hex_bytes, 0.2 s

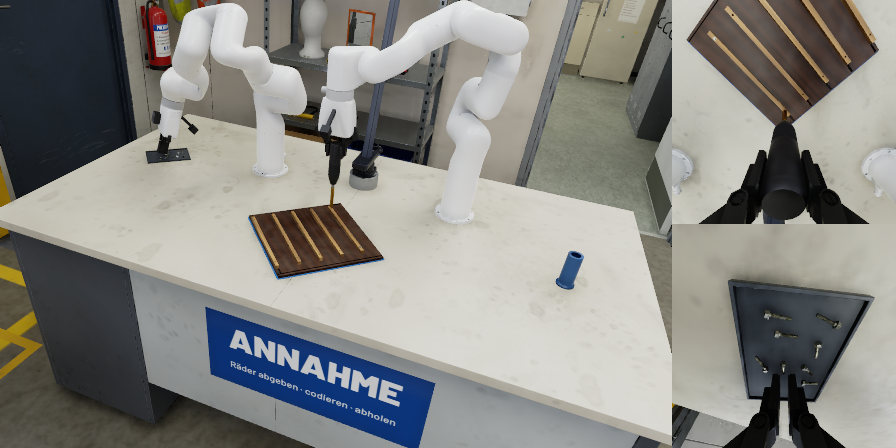R -566 766 1699, -26 96 -14, 47 -1 -88, 8. L 44 586 1366, 1 100 -1, -93 1 36, 35. Camera 805, 4 52 85, 100 -7 0

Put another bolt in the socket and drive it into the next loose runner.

8177FD841800800800E617FA80B800800800800FFF
